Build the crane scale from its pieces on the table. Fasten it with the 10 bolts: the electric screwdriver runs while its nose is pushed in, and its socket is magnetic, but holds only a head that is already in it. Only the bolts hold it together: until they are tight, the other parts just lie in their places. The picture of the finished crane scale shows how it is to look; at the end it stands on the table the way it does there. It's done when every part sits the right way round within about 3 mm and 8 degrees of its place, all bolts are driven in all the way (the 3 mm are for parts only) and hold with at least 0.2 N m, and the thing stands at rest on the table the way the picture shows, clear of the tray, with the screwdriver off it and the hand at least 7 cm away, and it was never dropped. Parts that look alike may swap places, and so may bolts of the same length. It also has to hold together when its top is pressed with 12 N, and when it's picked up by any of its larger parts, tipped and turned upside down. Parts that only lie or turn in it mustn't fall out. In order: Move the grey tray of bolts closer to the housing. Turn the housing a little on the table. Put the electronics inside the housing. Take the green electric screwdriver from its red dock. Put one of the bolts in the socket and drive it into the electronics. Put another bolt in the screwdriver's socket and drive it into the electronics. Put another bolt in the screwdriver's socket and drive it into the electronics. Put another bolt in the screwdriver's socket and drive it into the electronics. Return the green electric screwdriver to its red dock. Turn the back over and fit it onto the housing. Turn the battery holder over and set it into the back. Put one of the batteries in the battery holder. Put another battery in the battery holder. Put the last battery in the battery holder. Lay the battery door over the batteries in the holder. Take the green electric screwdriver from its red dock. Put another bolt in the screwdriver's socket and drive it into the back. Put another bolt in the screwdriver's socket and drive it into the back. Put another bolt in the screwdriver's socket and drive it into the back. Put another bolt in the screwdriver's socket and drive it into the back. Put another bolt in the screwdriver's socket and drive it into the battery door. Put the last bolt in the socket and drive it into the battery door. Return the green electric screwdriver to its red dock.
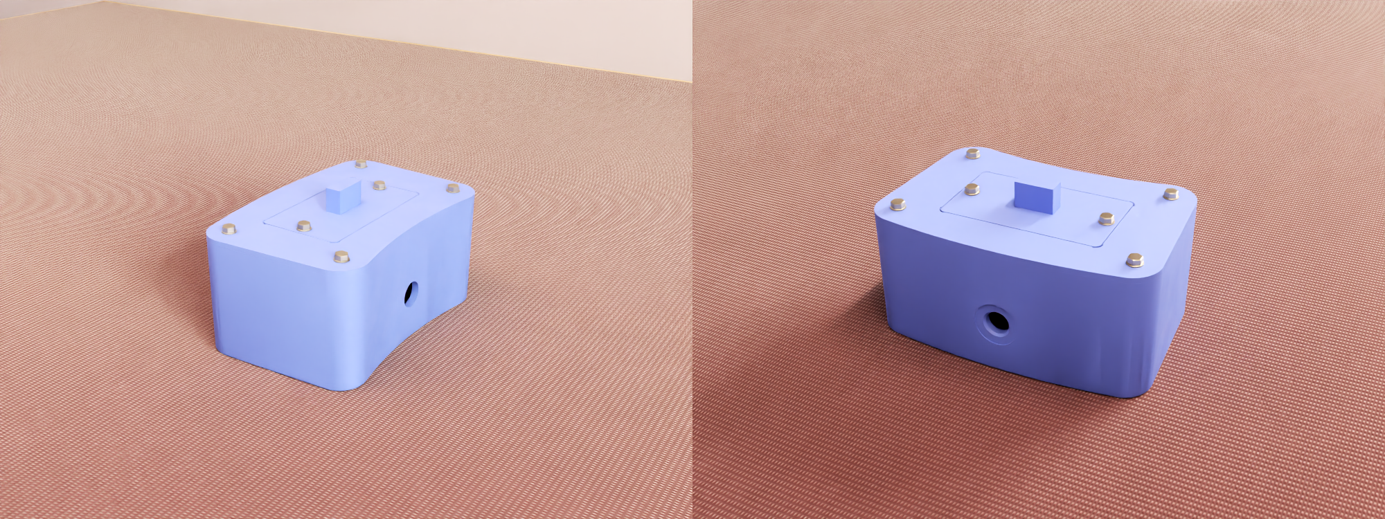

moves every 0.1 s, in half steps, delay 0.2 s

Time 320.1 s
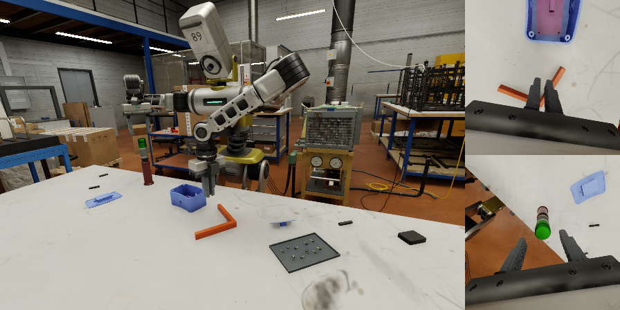C516 R399537492500600500418500443060e373504556 L485580412499600502579500561009e548489406

L575512424498520499500
L576514426498520499500
L573512426498520499500
L573510426498520499500e554528517
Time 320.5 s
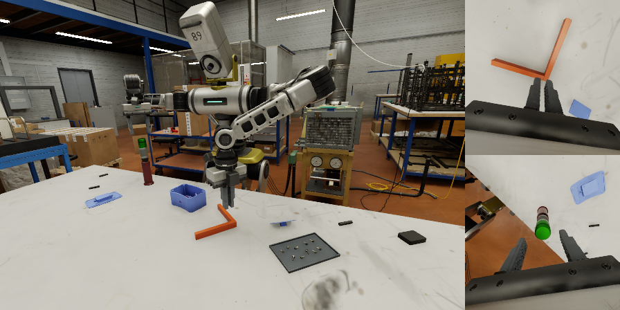C516 R399538492500600500418500443060e373504556 L501583396499600501587500548009e565496409

L575508427498520499500
L578510427498520499500
L573508426498520499500
L573508426498520499500
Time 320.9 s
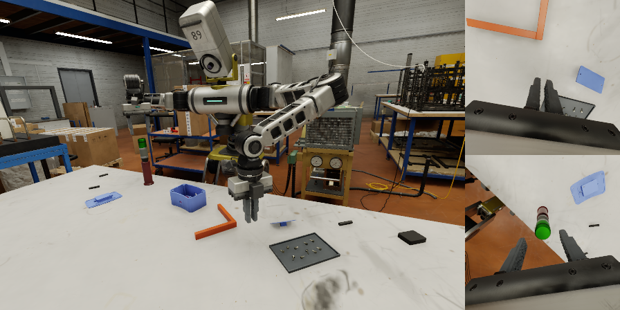C516 R399537492500600500418500443060e373503556 L517585380500600501594500535009e575501412

L572510430498518499500
L570514433498518499500
L557522446500516500500
L539528460499512502500
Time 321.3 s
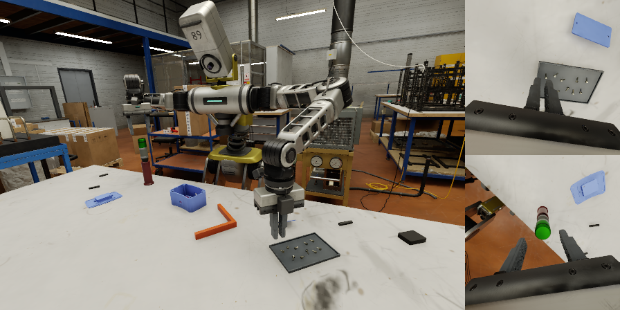C516 R399537492500600500418500443060e373503556 L533587365501600500598499522009e577504413

L521528478
L506522492498502499500
L501514498
hold
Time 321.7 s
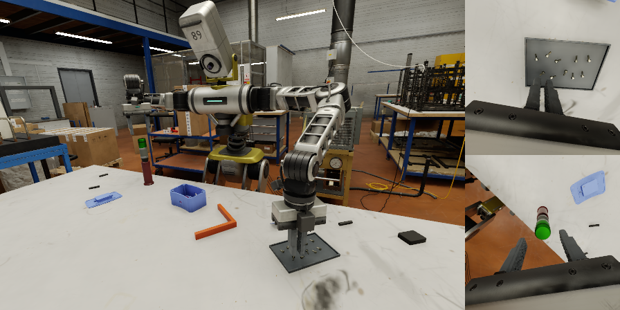C516 R399537492500600500418500443060e373503556 L538592359500600500599500517009e576507413

L500500500
hold
hold
hold
